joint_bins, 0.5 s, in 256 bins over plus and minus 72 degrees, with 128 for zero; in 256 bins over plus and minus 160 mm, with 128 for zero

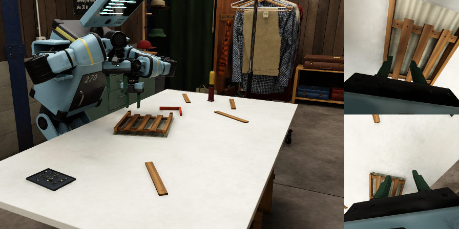R joints 119 59 -69 117 -80 109 104, 436 -292 1019, -1 0 -100, -71 -70 0, 57. L joints 105 11 -84 118 79 -100 34, 342 -16 872, 1 0 -100, 95 32 1, 47. Torso joints 382. Base. Camera 1223 -1441 1328, -40 87 -29, 91 42 2

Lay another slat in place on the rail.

128 128 128 128 128 128 128 133 132 128 128 128 131 129 129 115 128 128 128 128
